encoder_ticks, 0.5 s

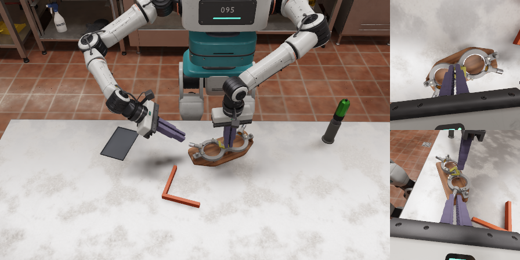R joints 52 58 -60 91 -63 65 -72, 475 -171 95, 2 76 -65, 100 -3 0, 8. L joints 102 4 -119 76 -70 67 72, 489 0 72, 0 0 -100, 13 -99 0, 6. Torso joints 325. Base. Camera 1245 -138 984, -67 2 -74, 2 100 0
2640,2704,1361,3082,1335,2791,1229,8,3207,2092,694,2913,1254,2809,2870,6,325,0,0,2048

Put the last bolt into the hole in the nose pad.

2640,2703,1361,3081,1335,2792,1229,9,3199,2094,697,2917,1237,2804,2795,7,325,0,0,2048
